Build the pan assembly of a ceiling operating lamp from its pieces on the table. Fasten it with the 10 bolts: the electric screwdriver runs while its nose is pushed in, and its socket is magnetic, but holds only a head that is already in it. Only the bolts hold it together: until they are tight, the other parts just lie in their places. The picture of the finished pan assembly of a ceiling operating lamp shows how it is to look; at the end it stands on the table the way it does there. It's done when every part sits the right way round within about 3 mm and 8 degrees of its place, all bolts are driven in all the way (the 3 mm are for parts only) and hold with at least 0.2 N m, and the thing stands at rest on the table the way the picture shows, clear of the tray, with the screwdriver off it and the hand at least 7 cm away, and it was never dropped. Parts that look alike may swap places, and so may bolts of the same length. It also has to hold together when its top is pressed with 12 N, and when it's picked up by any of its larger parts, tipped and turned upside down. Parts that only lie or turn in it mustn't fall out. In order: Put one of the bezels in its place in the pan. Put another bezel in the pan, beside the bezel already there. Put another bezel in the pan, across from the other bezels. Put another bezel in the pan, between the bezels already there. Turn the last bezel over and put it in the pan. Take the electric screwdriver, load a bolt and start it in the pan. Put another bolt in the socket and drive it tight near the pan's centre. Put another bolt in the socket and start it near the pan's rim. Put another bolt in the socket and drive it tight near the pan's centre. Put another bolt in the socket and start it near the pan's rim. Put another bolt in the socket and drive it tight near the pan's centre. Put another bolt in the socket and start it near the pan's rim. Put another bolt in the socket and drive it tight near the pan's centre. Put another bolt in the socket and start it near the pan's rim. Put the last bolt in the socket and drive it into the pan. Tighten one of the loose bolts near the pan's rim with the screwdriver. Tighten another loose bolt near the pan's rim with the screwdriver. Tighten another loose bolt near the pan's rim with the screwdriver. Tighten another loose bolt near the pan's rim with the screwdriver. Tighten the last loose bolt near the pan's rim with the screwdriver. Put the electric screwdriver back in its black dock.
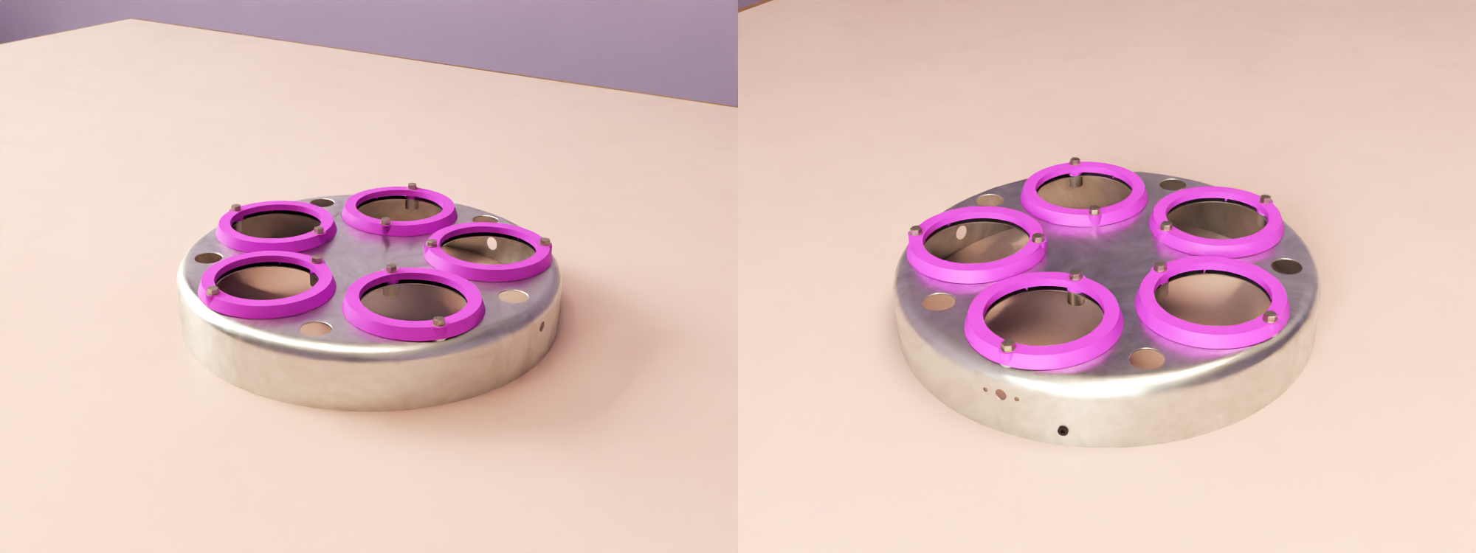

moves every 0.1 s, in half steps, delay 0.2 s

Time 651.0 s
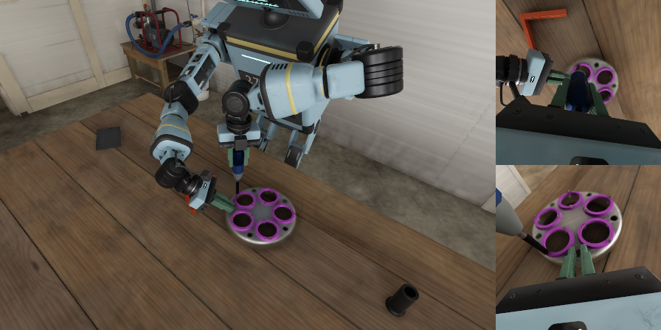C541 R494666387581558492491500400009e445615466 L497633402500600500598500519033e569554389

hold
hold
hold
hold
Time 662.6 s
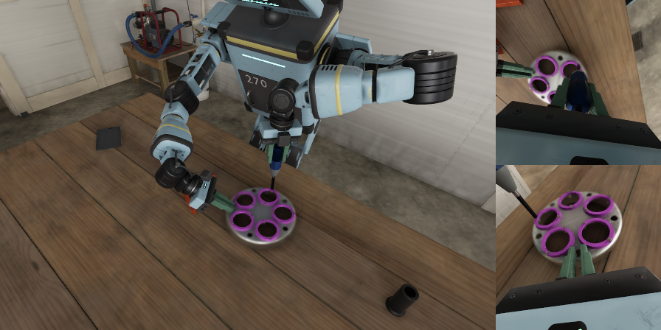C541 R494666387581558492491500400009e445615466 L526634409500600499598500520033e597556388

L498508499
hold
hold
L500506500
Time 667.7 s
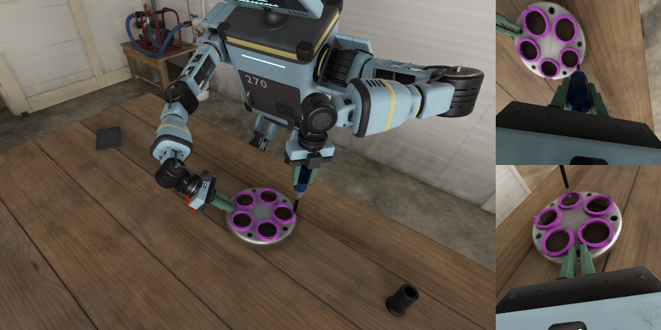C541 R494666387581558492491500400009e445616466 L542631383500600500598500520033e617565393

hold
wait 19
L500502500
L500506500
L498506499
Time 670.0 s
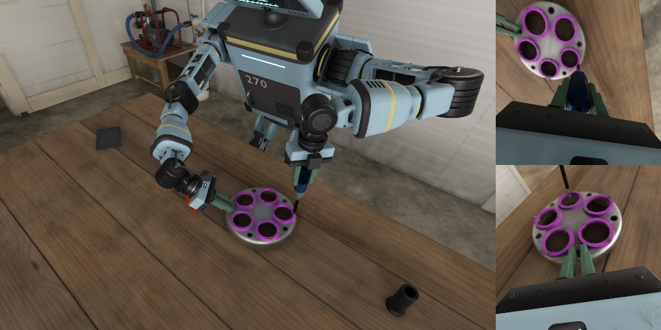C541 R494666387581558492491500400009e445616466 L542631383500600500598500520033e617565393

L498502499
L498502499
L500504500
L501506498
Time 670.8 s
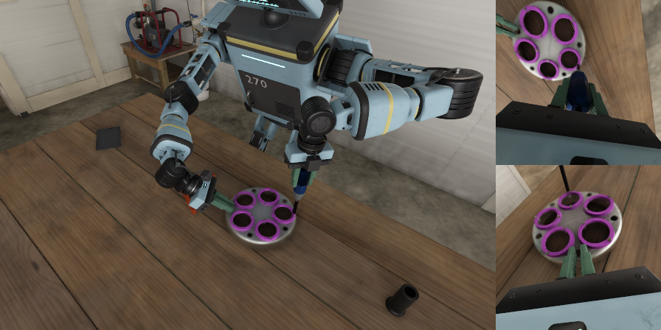C541 R494666387581558492491500400009e445616466 L542633383500600500598500520033e617566393

L500512500
hold
hold
hold
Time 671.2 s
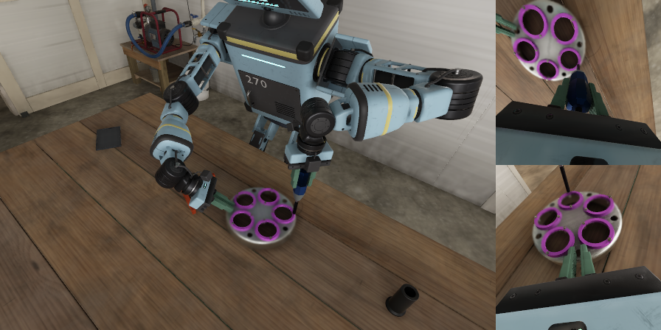C541 R494666387581558492491500400009e445616466 L542634383500600499598500520033e617566392

hold
hold
L501508498
hold
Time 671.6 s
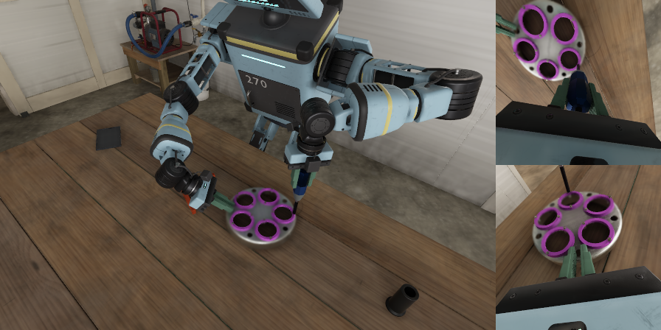C541 R494666387581558492491500400009e445616466 L542634383500600499598500520033e617566392

L500508500
hold
hold
hold
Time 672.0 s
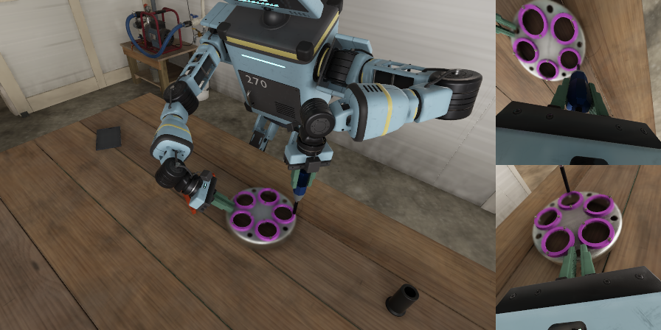C541 R494666387581558492491500400009e445616466 L542634383500600499598500520033e617566392

hold
hold
hold
hold
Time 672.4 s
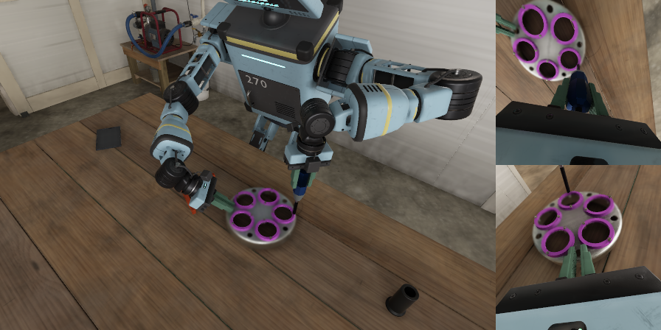C541 R494666387581558492491500400009e445616466 L542634383500600499598500520033e617566392

hold
L500508500
hold
hold
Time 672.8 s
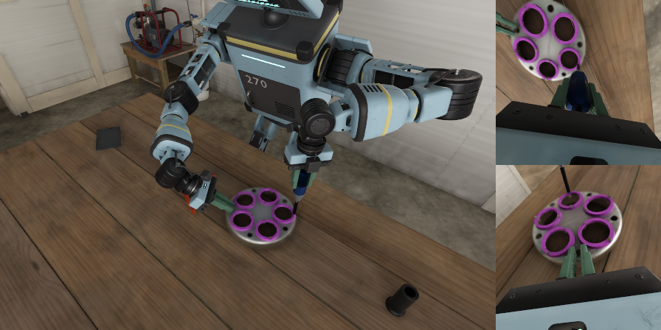C541 R494666387581558492491500400009e445616466 L542634383500600499598500521033e617566392

hold
hold
L500508500
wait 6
L500502500
L500498500
L500498500
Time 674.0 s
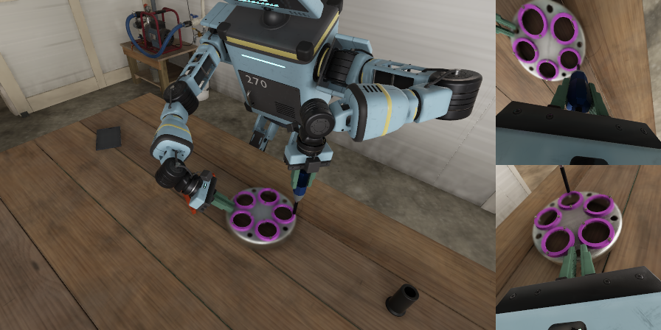C541 R494666387581558492491500400009e445616466 L542634383500600499598500520033e617566392

hold
hold
hold
hold
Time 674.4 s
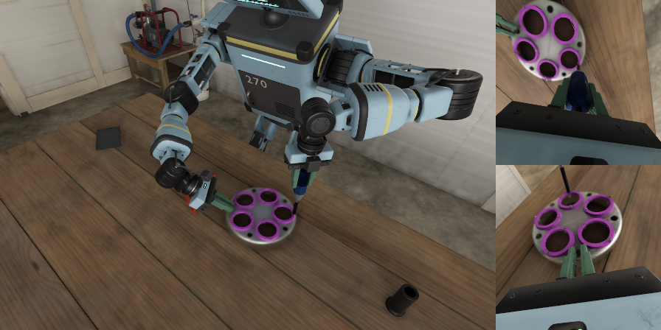C541 R494666387581558492491500400009e445616466 L542634383500600499598500520033e617566392

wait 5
L502502499502500501500
L510502492506500508500
L520502487512500516500
L528504480519500523500
L533506478520500526500
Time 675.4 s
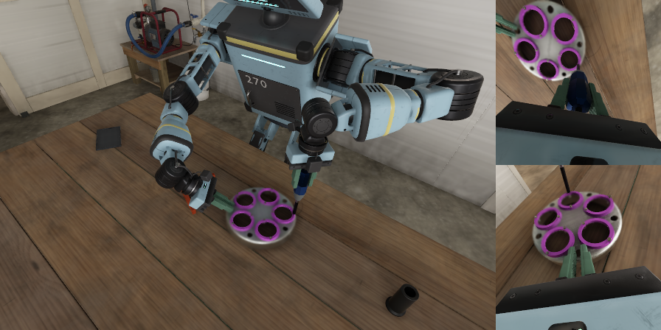C541 R494666387581558492491500400009e445616466 L543634383498600501598502520033e619567393

L535510476522500528500
L535512476520500528500
L530512479518500525500
L525512482515500521500
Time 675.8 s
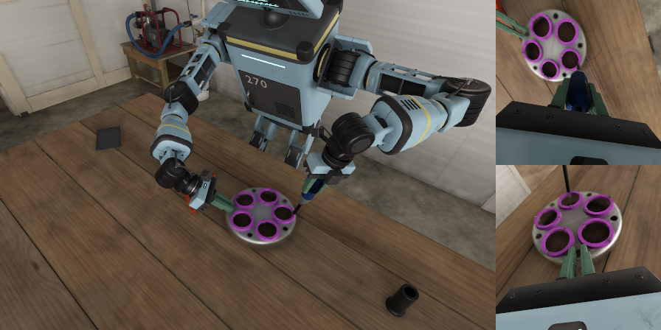C541 R494666387581558492491500400009e445616466 L549635378477596515596520521033e632575400

L518510486511502515500
L513506489506502510500
L508498492503500503500
L506490493
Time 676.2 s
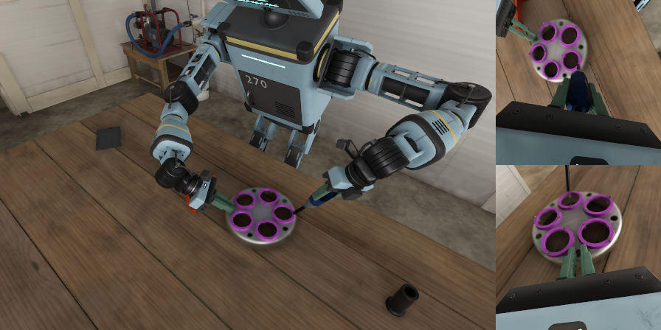C541 R494666387581558492491500400009e445616466 L555637375460588526591534524033e639580405

L498482493499500498500
L490478489495500495500
L473476483493500488500
L457476476490500483500
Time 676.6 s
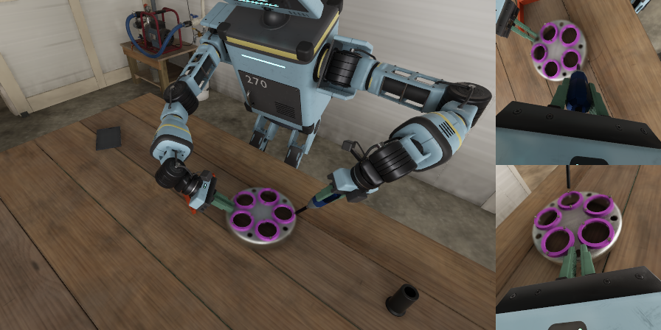C541 R494666387581558492491500400009e445616466 L556636373459587527591534525033e639580405

L435478471485500478500e428458450
L419482469480500472500
L411486470479500470500
L412490473479500470500e382452455
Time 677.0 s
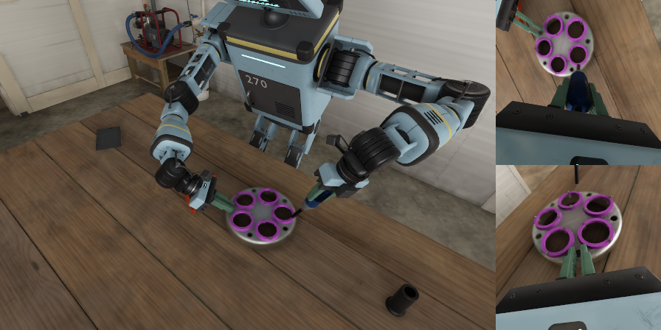C541 R494666387581558492491500400009e445615466 L547631369471594520594525522033e629574398

Re498506501 L424494476482500475500
L439498480487500480500e408470480
L458504485491500487500
L470502488492500492500
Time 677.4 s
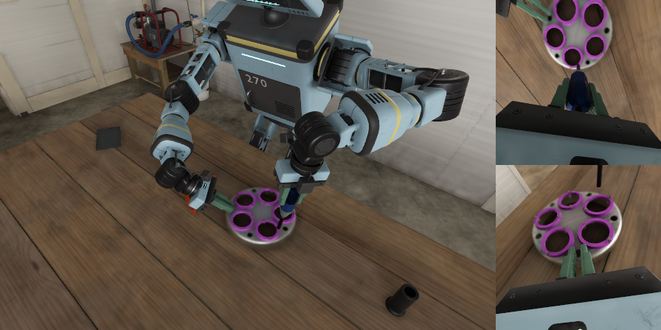C541 R494666387581558492491500400009e445615466 L529629363493600505598506520033e604564388

L489512495
L497506497
hold
L500500500
